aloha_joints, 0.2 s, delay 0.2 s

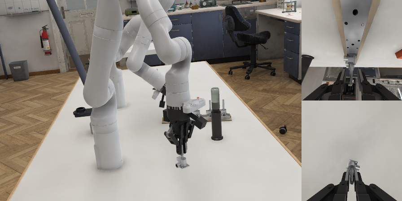R joints -14 18 22 130 -11 35 -2, 312 -488 118, -1 0 -100, -72 -70 1, 10. L joints 36 52 -42 134 116 77 18, 412 13 85, 75 -14 -64, 15 99 -4, 28. Camera 217 -1520 623, 1 95 -31, 99 -4 -10
[0.635, 0.913, -0.737, 2.331, 2.029, 1.337, 0.309, 0.32, -0.251, 0.308, 0.378, 2.260, -0.186, 0.606, -0.033, 0.12]

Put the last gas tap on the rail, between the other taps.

[0.628, 0.768, -0.821, 2.340, 1.733, 1.300, 0.324, 0.32, 0.013, 0.270, 0.295, 2.308, -0.141, 0.585, -0.232, 0.00]
